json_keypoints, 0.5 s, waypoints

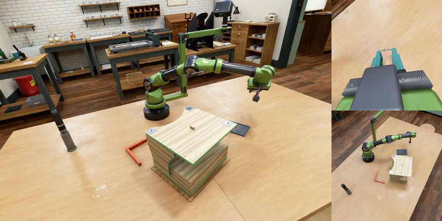R 300 481 933, -60 45 -67, 60 80 0, 28. Camera 957 -238 1350, -83 26 -50, 35 93 -9
{"arm": {"points": [371.7, 427.7, 1013.2, 285.6, 462.2, 933.4, 314.2, 500.4, 933.3]}}

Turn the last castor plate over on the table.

{"arm": {"points": [355.3, 412.2, 916.7, 269.7, 447.2, 836.9, 297.4, 484.2, 836.8]}}
